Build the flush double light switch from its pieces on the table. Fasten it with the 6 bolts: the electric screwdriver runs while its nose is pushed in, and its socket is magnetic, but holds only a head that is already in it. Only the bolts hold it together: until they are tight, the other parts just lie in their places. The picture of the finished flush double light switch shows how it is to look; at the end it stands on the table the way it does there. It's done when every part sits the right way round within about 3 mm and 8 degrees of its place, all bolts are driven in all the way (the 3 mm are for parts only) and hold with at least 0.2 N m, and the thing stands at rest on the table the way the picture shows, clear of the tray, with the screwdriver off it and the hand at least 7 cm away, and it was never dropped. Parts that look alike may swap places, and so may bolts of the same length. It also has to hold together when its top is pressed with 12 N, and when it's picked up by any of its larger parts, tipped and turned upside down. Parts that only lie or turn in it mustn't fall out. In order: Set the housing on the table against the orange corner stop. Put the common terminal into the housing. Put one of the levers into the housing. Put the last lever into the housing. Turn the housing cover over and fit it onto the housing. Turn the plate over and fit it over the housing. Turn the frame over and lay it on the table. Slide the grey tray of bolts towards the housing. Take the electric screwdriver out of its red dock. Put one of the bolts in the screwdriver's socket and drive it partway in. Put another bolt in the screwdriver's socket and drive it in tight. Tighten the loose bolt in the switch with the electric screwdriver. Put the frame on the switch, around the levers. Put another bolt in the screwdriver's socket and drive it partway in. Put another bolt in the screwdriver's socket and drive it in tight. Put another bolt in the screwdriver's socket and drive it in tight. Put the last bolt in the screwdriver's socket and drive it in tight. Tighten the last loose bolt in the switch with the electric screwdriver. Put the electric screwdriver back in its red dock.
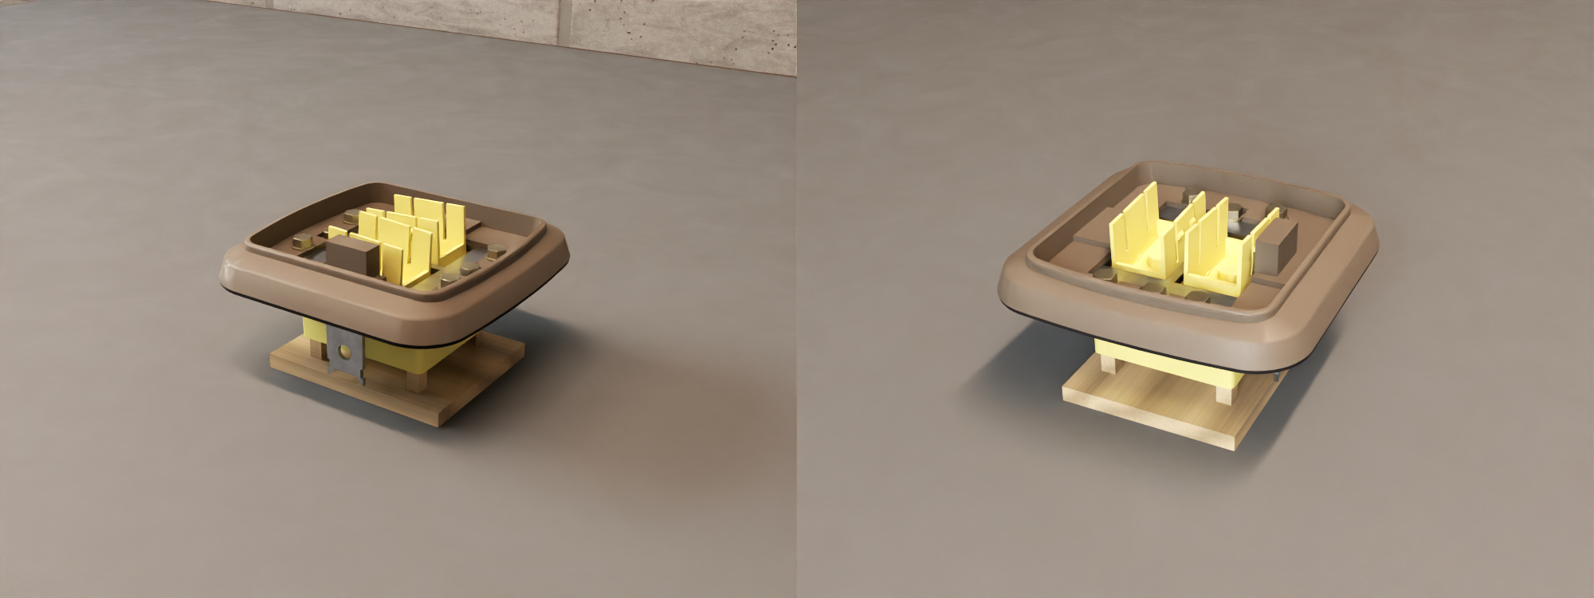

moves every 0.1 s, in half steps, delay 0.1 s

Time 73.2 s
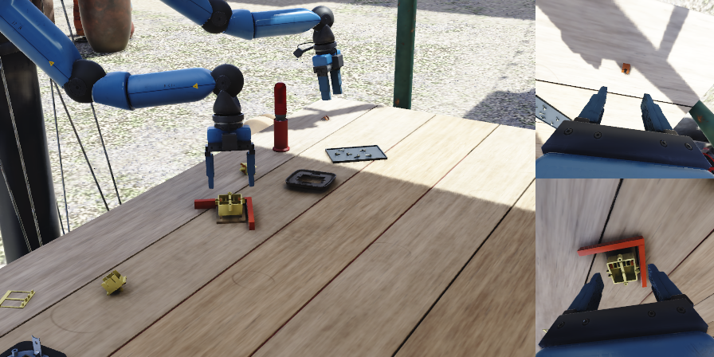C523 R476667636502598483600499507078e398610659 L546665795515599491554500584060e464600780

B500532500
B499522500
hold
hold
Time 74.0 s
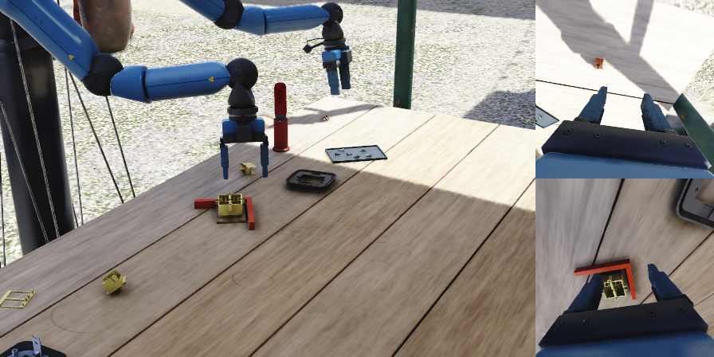C523 R482667646502598483600500507078e403610667 L552665805514599491554500584060e469600787

R501498503
hold
hold
hold
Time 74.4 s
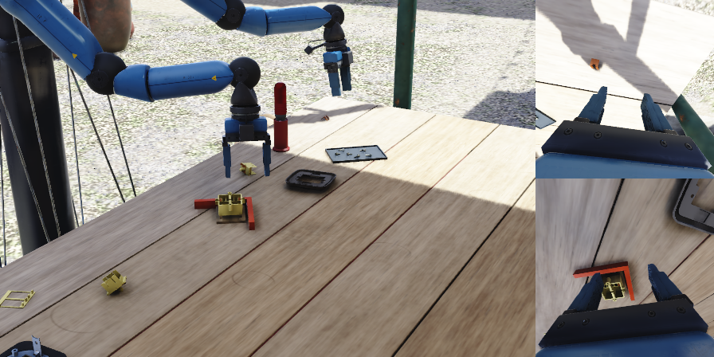C523 R483667647501598482600500507078e403610668 L553666806514599490554500584060e469600788

hold
hold
hold
hold
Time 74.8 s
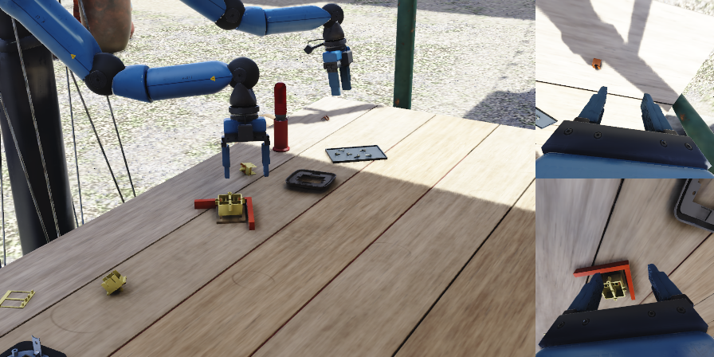C523 R483667647501598482600500507078e403610667 L553666806514599490554500584060e469600788

hold
L497498497500500500465
L492500488503500503500
L485502475504502506500
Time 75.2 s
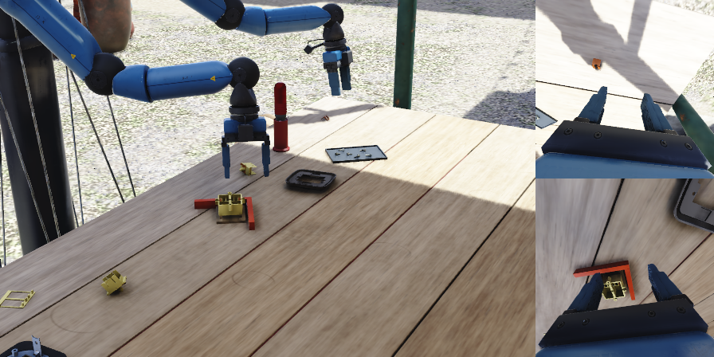C523 R483667647501598482600500507078e403610667 L553666806514599491554500584059e468600787

L476502456507502510500
L471500445511502514500
L470500446510502516500
L475500458506502511500
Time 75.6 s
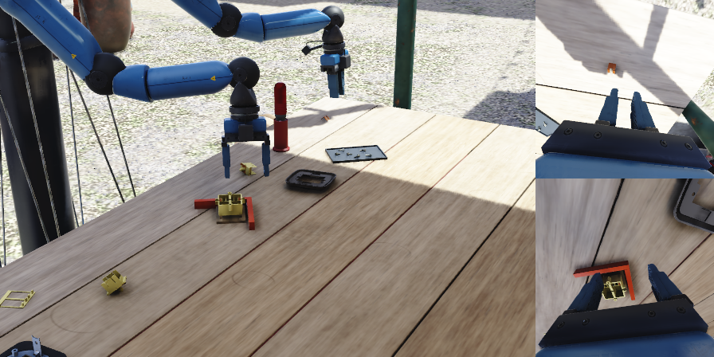C523 R483667647501598482600500507078e403610668 L548667797507600496555500584025e466604781

L487500476504502506500
L495500491
L499500497
hold
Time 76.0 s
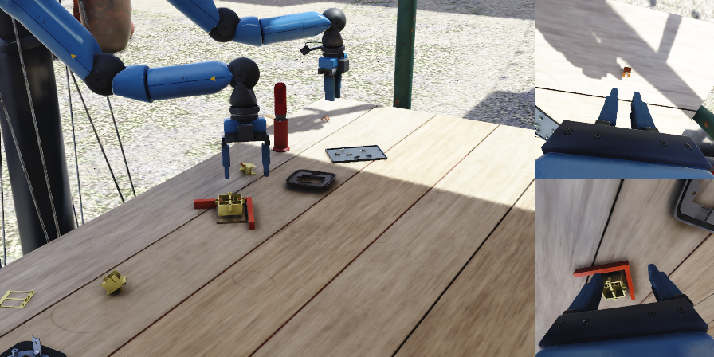C523 R483667647501598482600500507078e403610667 L545667791501600500556500583025e465606778

hold
hold
hold
hold
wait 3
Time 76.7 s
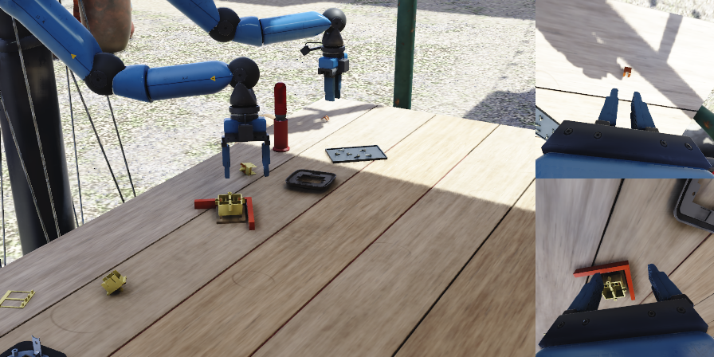C523 R483667647501598482600500507078e403610668 L545667791501600499556500583025e465606778

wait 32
L497504501
L497512501
L494526504
L490538507
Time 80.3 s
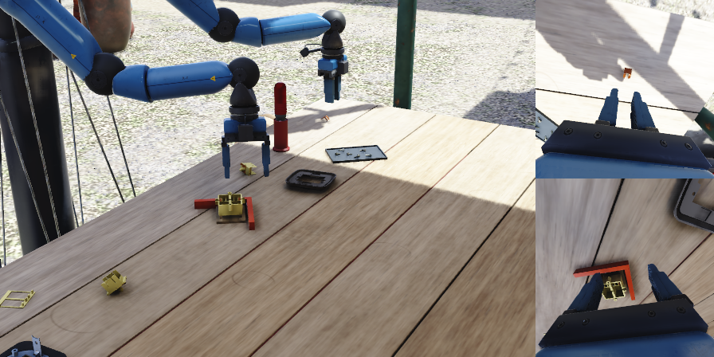C523 R483667647501598482600500507078e403610668 L544669791501600499556500583025e465606778

L490544507500502500500
L491544505
L494538504
L497530501
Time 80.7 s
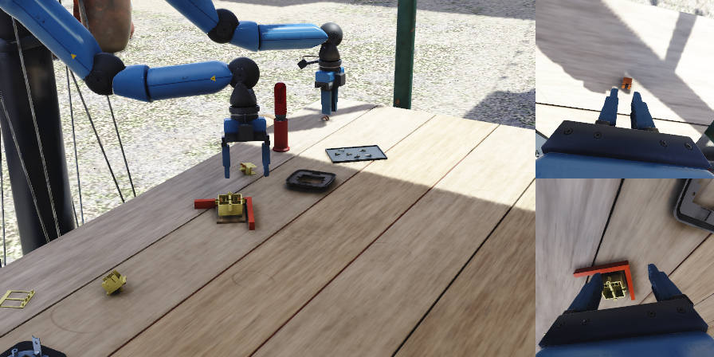C523 R483667647501598482600500507078e403610668 L542679792501600499557500582025e464607778

L500520500
L501512498
L501506498
L500502500
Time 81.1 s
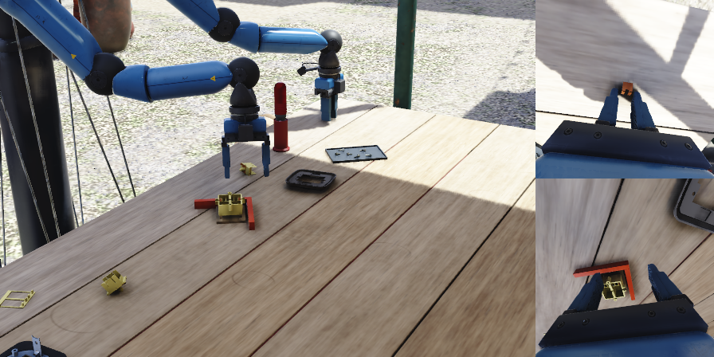C523 R483667647501598482600500507078e403610668 L542683792501600499557500582025e465606778

hold
L500500500500500500475
hold
hold
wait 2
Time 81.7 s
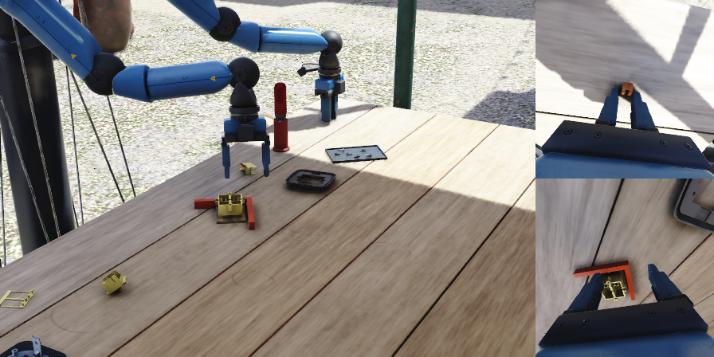C523 R483667647501598482600500507078e403610668 L542683792501600499557500582017e465606778

hold
hold
L500494500
L500488500
L500476500
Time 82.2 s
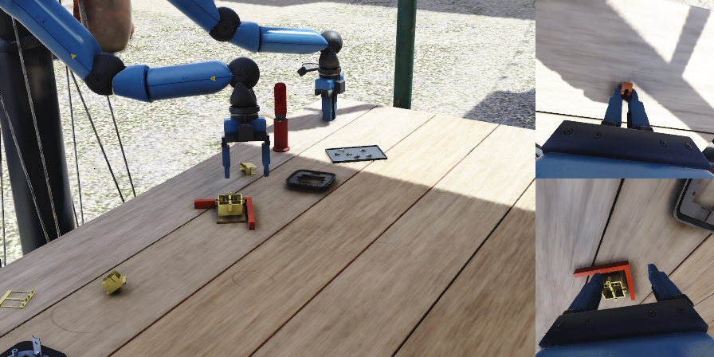C523 R483667647501598482600500507078e403610668 L543682792501600499557500582015e465606778

L498462499
L500458500
L500462500
L500474500
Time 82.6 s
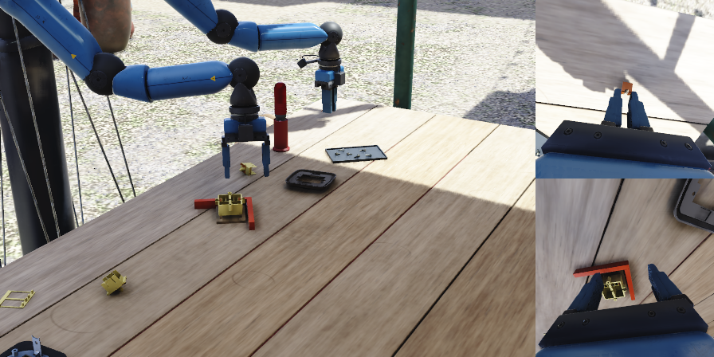C523 R483667647501598482600500507078e403610668 L543676792501600499557500582015e464608778

L500486500
hold
hold
hold
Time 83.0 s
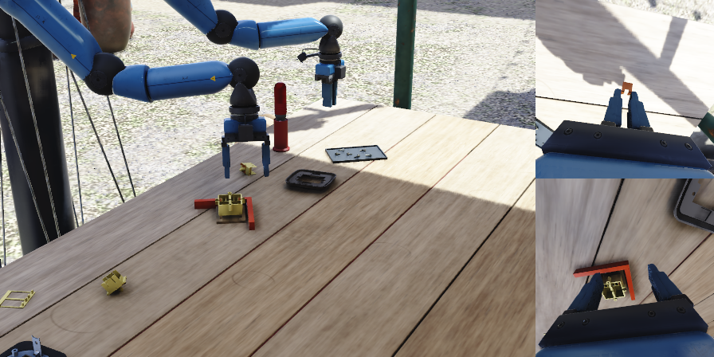C523 R483667647501598482600500507078e403610668 L543672792501600499557500582015e464608778

L500498500
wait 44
R498498499 L498500499
R490496498505504498500 L489500495498502499500
R479494493511512496500 L475498486496504498500
R464490488519522493500 L453496474495506497500
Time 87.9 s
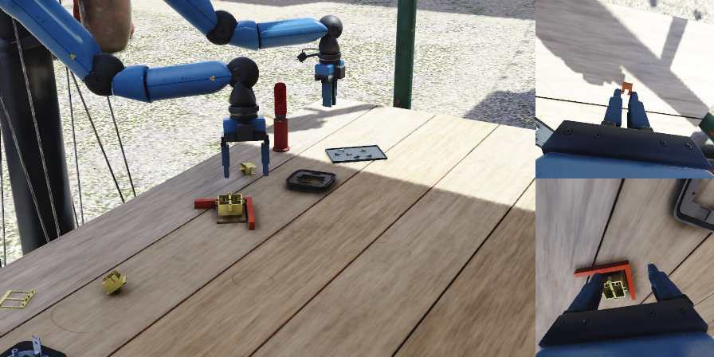C523 R482666647502599484600499505078e402611667 L542672792501600499557500582015e463609778

R450488484526530492500 L434494461493510497500
R441490479532536488500 L422494449489512495500
R437494480535542487500 L418494440487512494500
R439502485536544488500 L417494435487514494500
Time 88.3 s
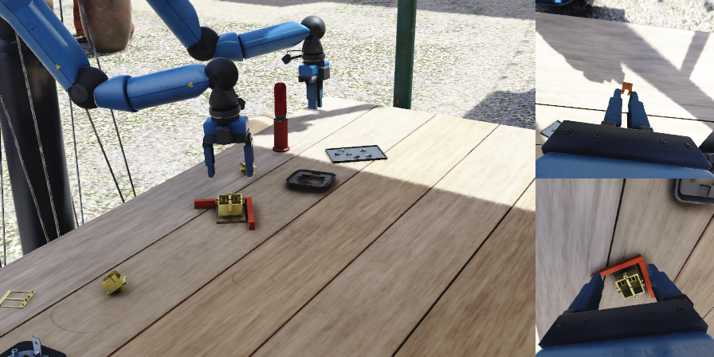C523 R471664643509600504597492479078e388620661 L527671782505600492564503577015e443623773

R445510490539542487500 L422496431487516494500
R449518492539542487500 L423498425486516496500
R454522494535542487500 L424496421486516496500
R462522496529534489500 L428496418487516494500
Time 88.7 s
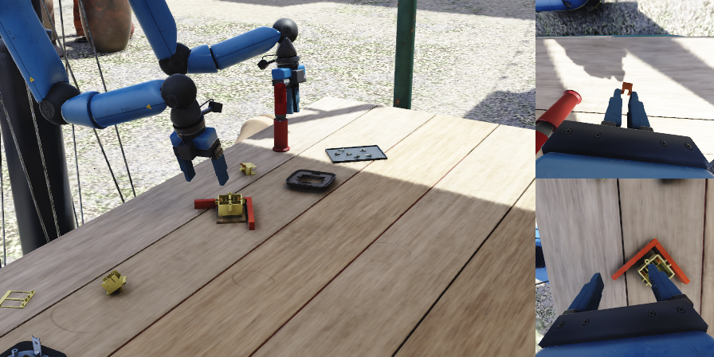C523 R458667640524593527584495446078e373627660 L509670766508598482572507569015e425630768

R470520497523526493500 L429496416485514493500
R483512499513516495500 L434494414485514493500
R491506500505506498500 L438494410485516493500
R497502501503502499500 L443496408485516493500
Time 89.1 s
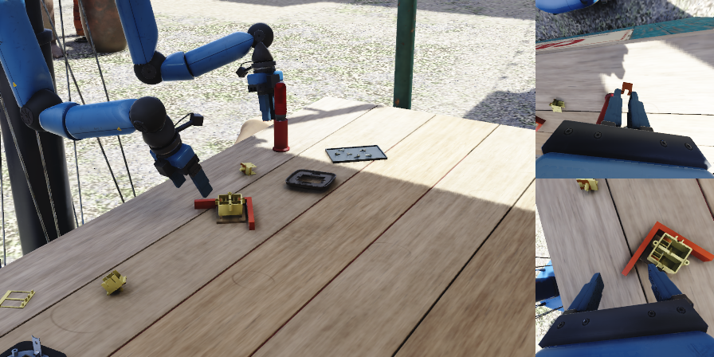C523 R453670640534587535573499432078e366629661 L496669750511596473579508561015e412633766

R500502500 L448498408485516493500
L452496403485516493500
L458494399485516493500
L465494395487516494500
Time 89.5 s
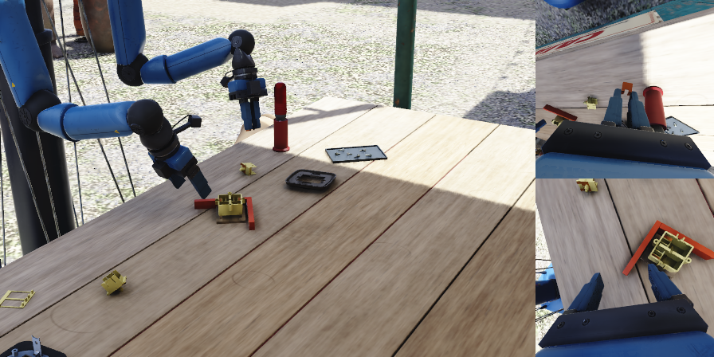C523 R453671640534587536573500431078e366629661 L484668729512592463586509550015e401633766

L471492392487514494500
L473492391485514495500
L477494392485514495500
L481494394485514493500
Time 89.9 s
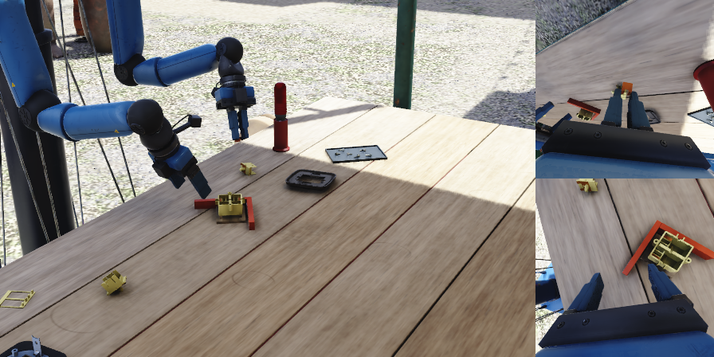C523 R453671640534587536573500431078e366629661 L477667706511588453592509539015e400633767

L484492391486514491500
L486494392487514494500
L488494393487514494500
L490492392487514494500
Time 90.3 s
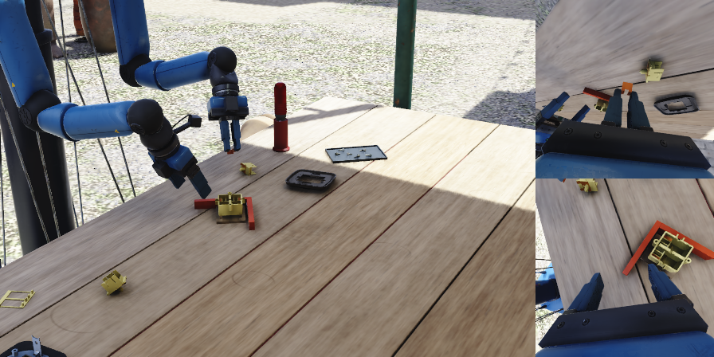C523 R453671640534587536573500431078e366629661 L473665679509582443596508527015e407633761

L491492390487514494500
L496492390489512495500
L500490390489512495500
L506490392488512492500
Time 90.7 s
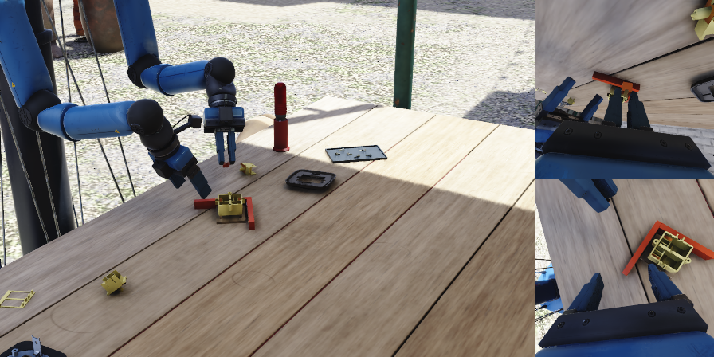C523 R453671640534587536573500431078e366629661 L471664658507577436598506518015e413632754

L510494401490512493500
L511502419491510496500
L509510438493506497500
L506516463
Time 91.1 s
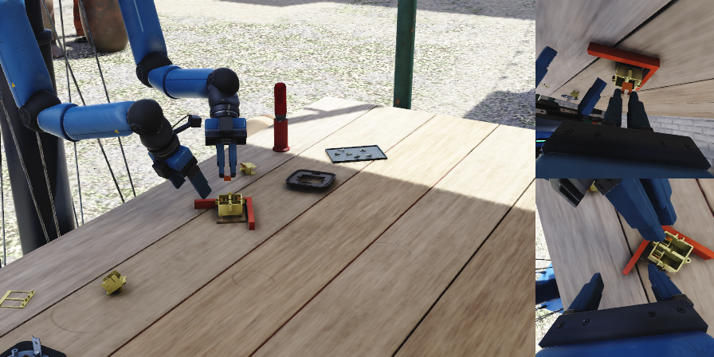C523 R453671640534587536573500431078e366629661 L473664636504571430600502508015e422627739

L503516484
L502512496
hold
hold
